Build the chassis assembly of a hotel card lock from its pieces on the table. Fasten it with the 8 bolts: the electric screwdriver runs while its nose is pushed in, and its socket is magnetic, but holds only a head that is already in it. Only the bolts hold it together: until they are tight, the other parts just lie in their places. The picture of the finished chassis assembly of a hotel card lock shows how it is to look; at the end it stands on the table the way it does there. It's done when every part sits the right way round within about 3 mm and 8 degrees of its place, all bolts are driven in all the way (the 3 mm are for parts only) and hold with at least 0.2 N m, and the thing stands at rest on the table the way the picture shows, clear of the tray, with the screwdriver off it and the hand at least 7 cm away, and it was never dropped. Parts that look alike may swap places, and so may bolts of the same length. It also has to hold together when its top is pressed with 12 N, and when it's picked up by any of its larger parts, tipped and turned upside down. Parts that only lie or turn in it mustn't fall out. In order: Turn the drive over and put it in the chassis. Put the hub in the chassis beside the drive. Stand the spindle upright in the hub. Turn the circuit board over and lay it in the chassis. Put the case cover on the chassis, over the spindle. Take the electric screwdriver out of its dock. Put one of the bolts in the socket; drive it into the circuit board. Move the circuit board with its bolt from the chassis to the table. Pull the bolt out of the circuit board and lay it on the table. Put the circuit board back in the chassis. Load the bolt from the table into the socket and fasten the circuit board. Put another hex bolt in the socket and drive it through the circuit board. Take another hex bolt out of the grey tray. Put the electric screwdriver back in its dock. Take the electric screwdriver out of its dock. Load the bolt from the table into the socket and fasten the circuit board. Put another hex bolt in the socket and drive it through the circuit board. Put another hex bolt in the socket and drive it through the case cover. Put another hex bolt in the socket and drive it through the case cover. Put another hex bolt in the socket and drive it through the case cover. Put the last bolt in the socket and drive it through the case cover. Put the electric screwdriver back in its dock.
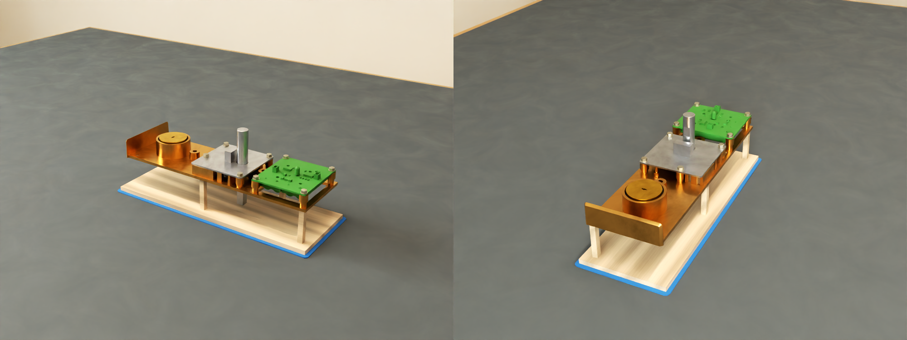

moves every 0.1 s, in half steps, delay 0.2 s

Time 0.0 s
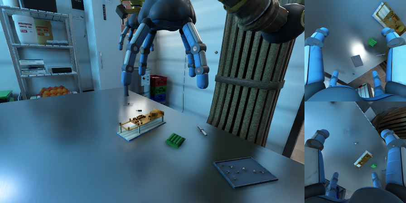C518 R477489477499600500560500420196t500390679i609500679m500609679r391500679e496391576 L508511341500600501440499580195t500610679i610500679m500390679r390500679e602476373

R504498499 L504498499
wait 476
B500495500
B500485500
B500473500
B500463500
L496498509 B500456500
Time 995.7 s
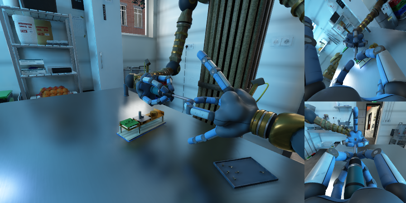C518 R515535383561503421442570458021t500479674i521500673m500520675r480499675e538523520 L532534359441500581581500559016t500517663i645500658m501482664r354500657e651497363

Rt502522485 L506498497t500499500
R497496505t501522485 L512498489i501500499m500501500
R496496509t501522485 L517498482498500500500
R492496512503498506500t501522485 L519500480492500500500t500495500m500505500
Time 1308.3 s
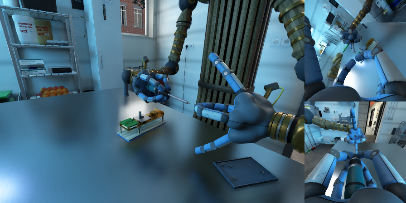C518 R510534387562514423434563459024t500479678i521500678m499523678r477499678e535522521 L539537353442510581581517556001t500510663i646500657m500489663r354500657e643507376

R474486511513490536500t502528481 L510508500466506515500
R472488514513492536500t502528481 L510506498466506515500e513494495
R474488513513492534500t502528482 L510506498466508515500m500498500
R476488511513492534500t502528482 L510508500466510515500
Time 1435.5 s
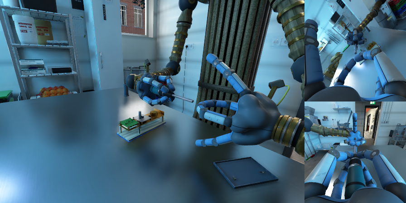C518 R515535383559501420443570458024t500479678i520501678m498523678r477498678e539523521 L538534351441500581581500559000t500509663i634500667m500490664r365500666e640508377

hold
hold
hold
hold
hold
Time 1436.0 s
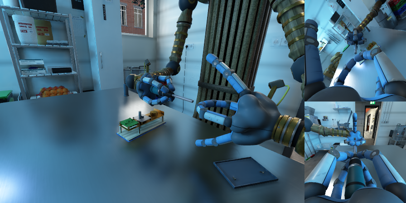C518 R515535383559501420443570458024t500479678i520501678m498523678r477498678e539523521 L538534351441500581581500559000t500509663i634500667m500490663r365500666e640508377

hold
hold
hold
hold
Lm501504497
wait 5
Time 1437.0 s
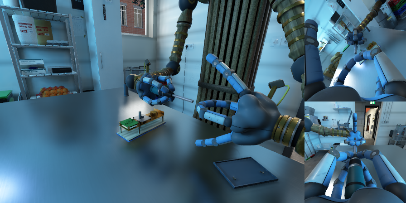C518 R515535383559501420443570458024t500479678i520501678m498523678r477498678e539523521 L538534351441500581581500559000t500509663i634500667m501490663r365500666e640508377

Ri462499472
Lm499503498
Ri462499471m502461470
hold
Lm500504497
Lt500498499
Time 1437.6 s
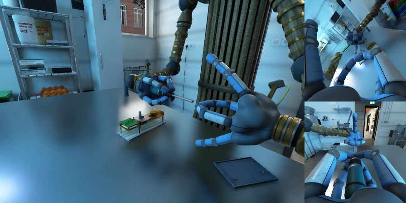C518 R515535383559501420443570458024t500479678i520501678m498523678r477498678e539523521 L538534351441500581581500559000t500509663i634500667m500490663r365500666e640508377

hold
hold
hold
hold
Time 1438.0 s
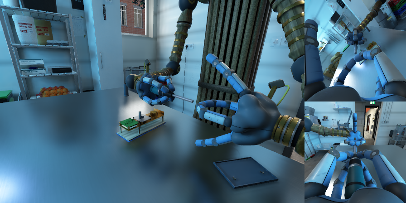C518 R515535383559501420443570458024t500479678i520501678m498523678r477499678e539523521 L538534351441500581581500559000t500509664i634500667m500490663r365500666e640508377

hold
hold
hold
hold
Lm500503498
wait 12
Lt500497498
hold
hold
Lt500498498
hold
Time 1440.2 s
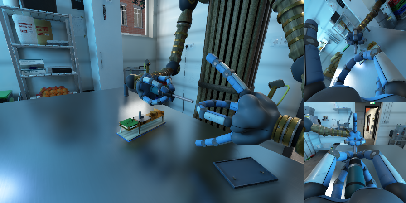C518 R515535383559501420443570458024t500479678i520501678m498523678r477499678e539523521 L538534351441500581581500559000t500509663i634500667m501490663r365500666e640508377

hold
L499498504t500497498i501500499m500505497
L492498514t500494495i499500501m500510493r502500501
L486500523t500490492i495500503m500515488r506500504
L483500528t500489491i492500505m499517486r508500505
L483500528i492500505r508500505e497504507
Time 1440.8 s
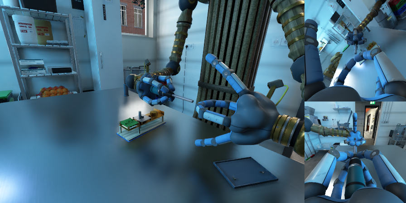C518 R515535383559501420443570458024t500479678i520501678m498523678r477499678e539523521 L537534352441500581581500559000t500509663i634500667m501491663r367500667e640509379

L486500523t500489491i492500505r508500505
L491500516i492500505r509500505
L492498514
L492498514i496500502r505500502
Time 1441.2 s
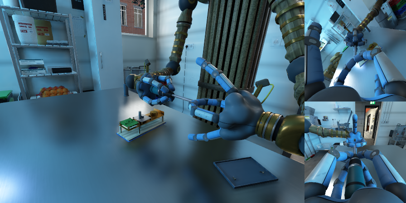C518 R515535383559501420443570458024t500479678i520501678m498523678r477499678e539523521 L534535357441500581581500559000t500509663i624500673m501491663r376500673e639511381

L491498516m500517486r504500501
R504498501 L491498518
L491498518i499500500
L493498516i498500500
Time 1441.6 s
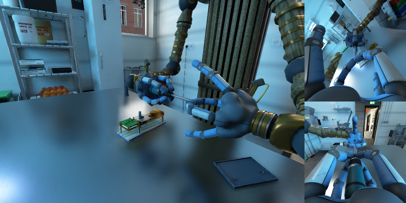C518 R514535383559501419442570458024t500479678i520501678m498523678r477499678e539523521 L532535359441500580580500559000t500509663i619500676m500491663r384500677e639511382

L496496511
L499496506i498500501
L504498499t500492494m504514490
R508500498502500502500 L505496495
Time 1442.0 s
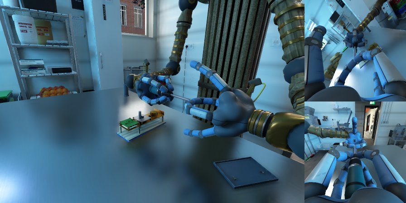C518 R514535383559500419443570458024t500479678i521500678m499522678r477499678e539523521 L532535360441501580580500559000t500506661i617500676m497493661r385500677e639512383

L504496497
Lm505513490
Ri462500471
hold
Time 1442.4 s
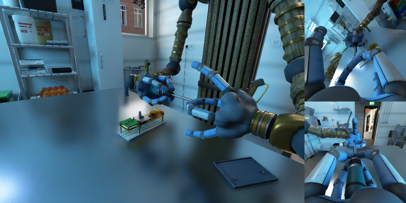C518 R515535383559500419442570458024t500479678i521500678m499522678r477499678e539523521 L533535359441500581581500559000t500507661i616500677m497493661r384500677e639511382

hold
Rm501461470 Lm506513489
Lt499491493
Lt499491493
Lt499491493
Lt499493495m506511492r501500501
Lt499495497i499500500m507507495
L500496502t499497498m507505497
L504496499t499498499m506503498
L506496497t499499500i502500499m505502499r498500499
Rm500461470 L509496492t499499500i506500497m505501499r494500497
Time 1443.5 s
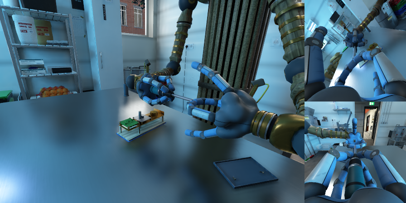C518 R515535383559500419443570458025t500479678i521501678m499522678r477499678e539523521 L533535358441500581581500559000t500507661i614500677m497493661r385500677e639511382

L510496490i509500496r491500496
L510496490t499500500i511500495m504500500r490500495
L507500495t500501500i512500493m503500500r488500493
Li511500493m502500500r488500493
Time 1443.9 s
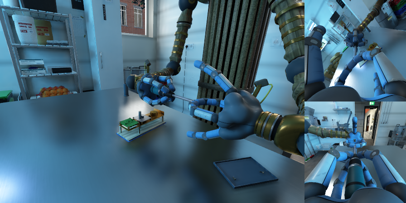C518 R515535383559500419442570458024t500479678i520501678m498523678r477498678e539523521 L534534356441500581581500559000t500507662i621500674m499493662r378500674e639510381

Li510500494r490500493
Li507500495r493500495
Li504500497
Lr497500498
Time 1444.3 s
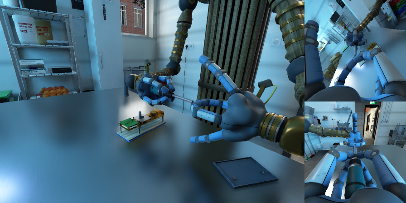C518 R515535383559501419442570459024t500479678i520501678m498523678r477498678e539523521 L535535355441500581581500559000t500507661i636500666m499493661r365500666e639510380

hold
Rm502461470 Li501500499
hold
Lt500500501
L502496502i499500501r501500501
L504496499i498500502r502500502
L507496495i497500502r503500502
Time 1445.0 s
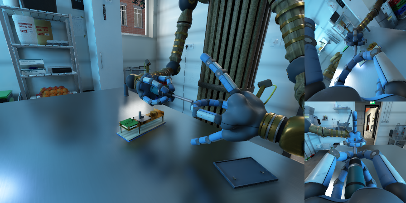C518 R515535383559501419442570459024t500479678i520501678m498523678r477499678e539523521 L535535356441500581581500559000t500507662i638500664m499493661r361500664e639510380

L510496490i497500502
L512496488
L512496488r501500501
L511496492
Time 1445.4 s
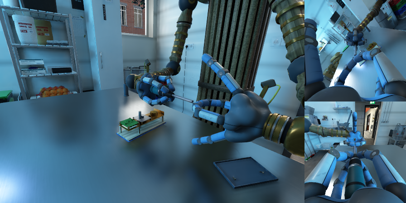C518 R515535383559501419442570459024t500479678i520501678m498523678r477499678e539523521 L537534353441500580580500559000t500507662i635500666m499493662r365500666e640509379

L507496497i499500501
hold
L500498502
hold
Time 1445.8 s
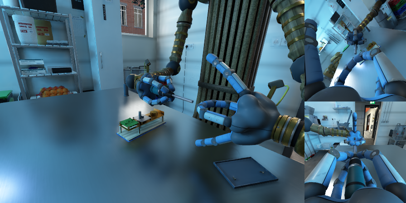C518 R515535383559501419442570459024t500479678i520501678m498523678r477499678e539523521 L538534351441500581581500559000t500507662i635500666m499493662r365500667e640509378

hold
hold
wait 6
L500498502
L502500500495500497500e503492485
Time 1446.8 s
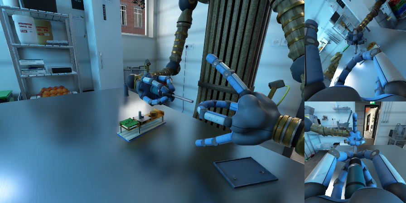C518 R515535383559501419442570459024t500479678i520501678m498523678r477499678e539523521 L538534351441500581581500559000t500507662i634500667m499493662r365500667e640508377

L503502495491500494500
L504504489486500489500
L505506485479500486500
L506508480474502483500
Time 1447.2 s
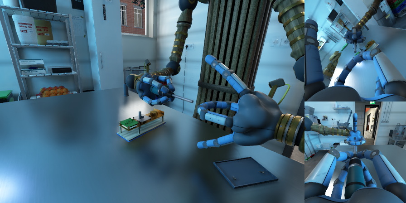C518 R515535383559501419442570459024t500479678i520501678m498523678r477499678e539523521 L539535349441508580581500559000t500507662i634500667m499492662r365500667e642507375

L506510478471502479500
L504510477470500479500
L504512479470500479500e517480474
L506512478471500479500t500499500
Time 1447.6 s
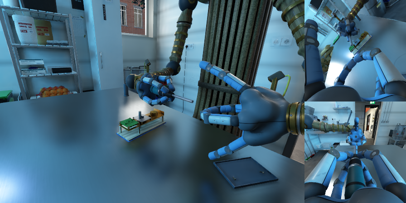C518 R515535383559501419442570459024t500479678i520501678m498523678r477499678e539523521 L539539344445533577581500559000t500507662i634500667m500492662r365500667e645504371

L504510479471500479500
L504510479471500479500m500502499
L502512481470500479500
L504512481470500479500e507476474
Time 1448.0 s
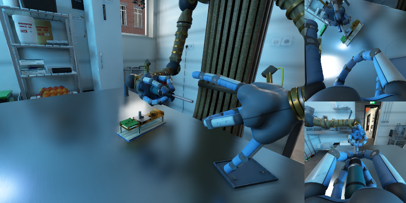C518 R515535383559501419442570459024t500479678i520501678m498523678r477499678e539523521 L541543338452557567581500558000t500507662i634500667m500492662r365500667e648500367

L504512481471500479500
L504510479471500479500
L502512481471502479500
L504512481469502477500
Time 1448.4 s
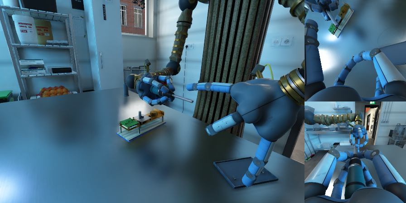C518 R515535383559501419442570459024t500479678i520501678m498523678r477499678e539523521 L541547333463577552581500558000t500507662i634500667m500492662r365500667e650495362

Ri462499472 L502512481470500479500
L502512481471500479500
L504514481471500479500e491476473
L504514481470500479500
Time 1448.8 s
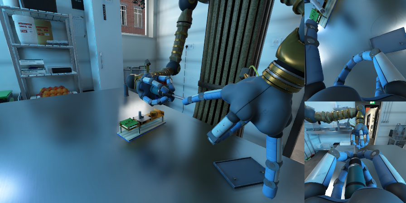C518 R515535383559501419442570459024t500479678i520501678m498523678r477499678e539523521 L542551328477591534582499557000t500506662i634500667m500493662r365500667e649492358

L502514481471502479500
L503516483471502479500
L503524483474500483500
L502536487479500486500
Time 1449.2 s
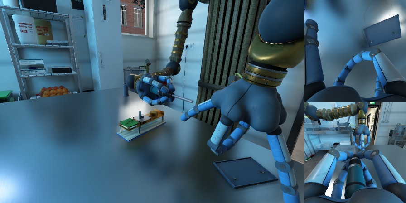C518 R515535383559501419442570459024t500479678i520501678m498523678r477499678e539523521 L544555322492599513582499557000t500506662i634500667m500493662r365500667e647487353

L502552491486500489500
L501568496491500494500e481510506
L502578500
L502572502
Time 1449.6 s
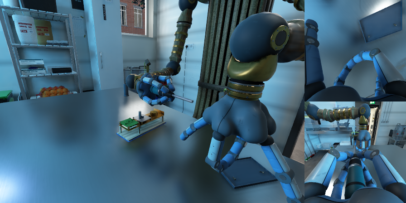C518 R515535383559501419442570459024t500479678i520501678m498523678r477499678e539523521 L544567319501600502582498557000t500506662i634500667m500493662r365500667e642488353

L501562504498500500500
L501544504
L501528504
L501516504
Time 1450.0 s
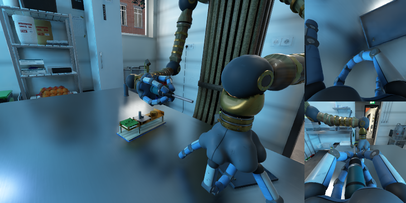C518 R515535383559501419442570459024t500479678i520501678m498523678r477499678e539523521 L544581319501600501582498557000t500506662i634500667m500493662r365500667e640492356

L501508504
L500504502e497496494
Li501500499r499500499
Lt500503500i505500497m500498500r498500498
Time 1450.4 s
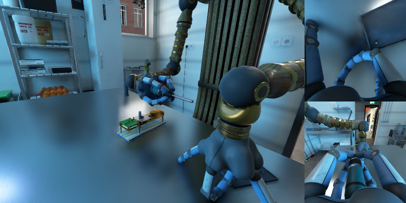C518 R515535383559501419442570459024t500479678i520501678m498523678r477499678e539523521 L544584319501600501582499557000t500506662i634500667m500493662r365500667e639493357

Lt500507501i509500493m500494501r491500493
Lt500508501i510500492m500493501r489500491
Lt500507501i507500494m500493501
Lm500497500
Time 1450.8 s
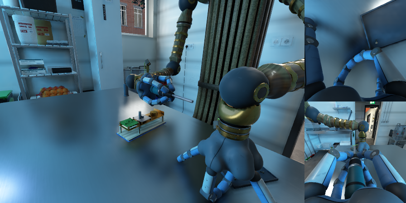C518 R515535383559501419442570459024t500479678i520501678m498523678r477499678e539523521 L544584319501600501582499557004t500512663i642500661m500488662r358500661e639493357

Lt500502500
hold
L502498502
L504496499
L504494497t500499500
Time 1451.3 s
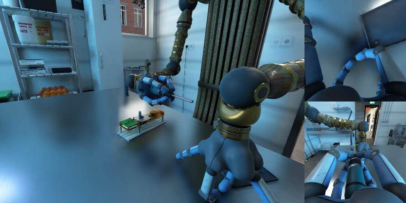C518 R515535383559501419442570459024t500479678i520501678m498523678r477499678e539523521 L544584319501600501582499557011t500516663i646500658m500485663r354500657e639493357

L507492495
L509492492
L508492490
L506492491
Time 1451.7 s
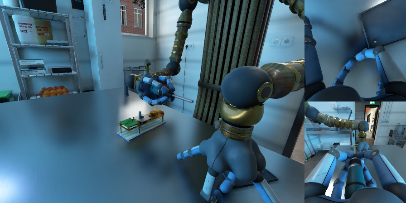C518 R515535383559501419442570459024t500479678i520501678m498523678r477499678e539523521 L545584317501600501582499557011t500516663i646500658m500485663r354500657e640492356

L505492495
L504494497t500499500
hold
hold
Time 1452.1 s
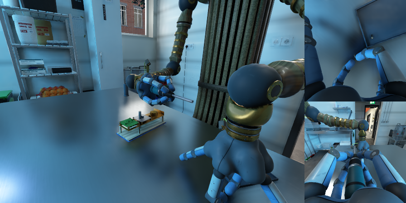C518 R515535383559501419442570459024t500479678i520501678m498523678r477499678e539523521 L546583315501600501582499557010t500515663i646500658m500485663r354500657e641491356

Lt500500501
hold
hold
hold
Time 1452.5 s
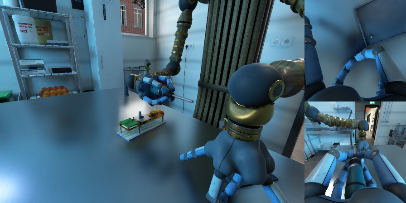C518 R515535383559501419442570459024t500479678i520501678m498523678r477499678e539523521 L547582315501600501582499557010t500515663i646500658m500485663r354500657e641491356

hold
Lt500500499
hold
L503502504
L503508504
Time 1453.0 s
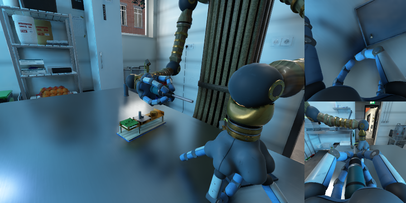C518 R515535383559501419442570459024t500479678i520501678m498523678r477499678e539523521 L547582315501600501582499557010t500515663i646500658m500485663r354500657e641491356

L502510502
L502508500
L504502499
L504498497
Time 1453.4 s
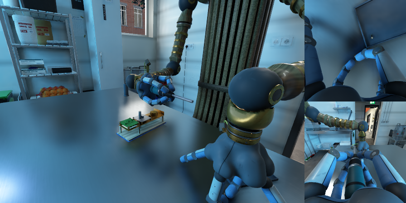C518 R515535383559501419442570459024t500479678i520501678m498523678r477499678e539523521 L547585315501600501582498557010t500515662i646500658m500485663r354500657e640492356

L506496497
L504492497t500500501
L502488500
L502484502
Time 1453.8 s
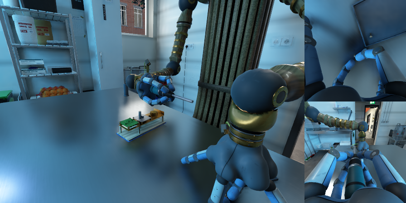C518 R515535383559501419442570459024t500479678i520501678m498523678r477499678e539523521 L548584314501600501582499557010t500515663i646500658m500485663r354500657e641492356

L502486502
hold
hold
hold
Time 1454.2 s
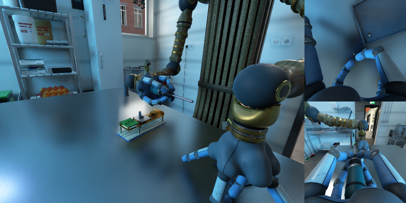C518 R515535383559501419442570459024t500479678i520501678m498523678r477499678e539523521 L548582314501600501582499557009t500514663i646500658m500485663r354500657e642491356

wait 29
Lt500502500m500498501
L500496508
L498496513m500498500
L499498516
L500500520
L499504516
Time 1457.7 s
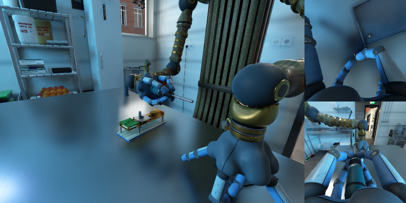C518 R515535383559501419442570459024t500479678i520501678m498523678r477499678e539523521 L548582315501600501582499557013t500516663i646500658m500484663r354500657e642492356

L500510508
L501510504
L500506502
hold
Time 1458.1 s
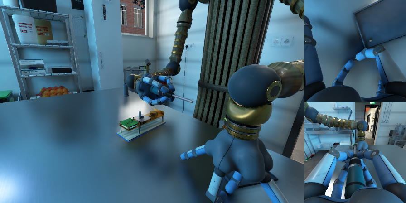C518 R515535383559501419442570459024t500479678i520501678m498523678r477499678e539523521 L547584317501600501582499557014t500516663i646500658m500483663r354500657e642493358

hold
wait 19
Lt500495499m500504500
Lm500505500
Lt500495500
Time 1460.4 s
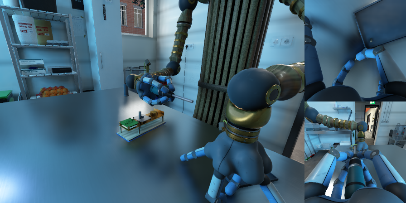C518 R515535383559501419442570459024t500479678i520501678m498523678r477499678e539523521 L547585317501600501582499557013t500516663i646500658m500483663r354500657e642493358

Lt500496500m500505500
Lt500496500m500505500
Lt500495500m500505500
Lt500499499i499500501m500502498r501500501
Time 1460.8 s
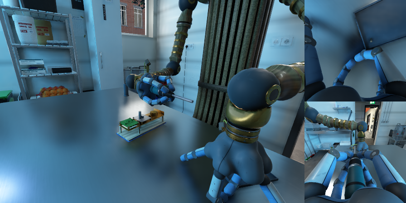C518 R515535383559501419442570459024t500479678i520501678m498523678r477499678e539523521 L547585317501600501582499557001t500510663i646500658m500489663r354500657e642493358

Rr539502472 Lt500499498i496500503m500502497r505500505
Li495500504r507500506
Rm502460470 Li495500504r507500505
Lt500499499i494500505r504500503
